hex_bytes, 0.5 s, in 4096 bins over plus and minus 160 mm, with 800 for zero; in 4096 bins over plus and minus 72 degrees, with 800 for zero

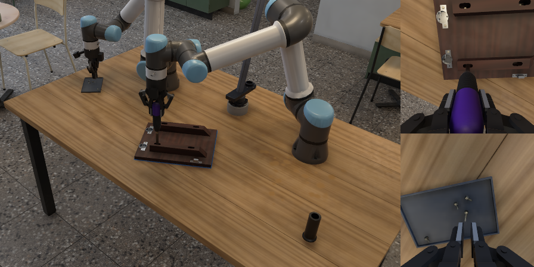R -499 1053 1947, 0 100 0, 12 0 99, 9. L -133 895 1381, -1 100 0, 98 1 -17, 31. Camera 1866, 2 59 81, 100 -4 0

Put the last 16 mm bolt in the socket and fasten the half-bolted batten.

800800800800800800E308007FF83B800800800C04
